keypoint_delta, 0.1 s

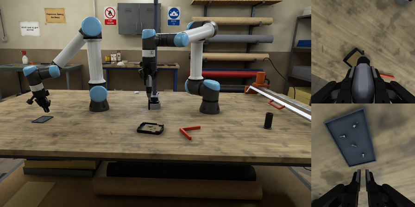R -737 440 1358, 11 97 22, -91 1 42, 11. L -38 229 1252, 1 100 1, 85 -1 52, 32. Camera 1260, 0 28 96, 100 -1 0

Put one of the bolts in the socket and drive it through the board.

R500500500500500500500500500 L481501500491500493505500507
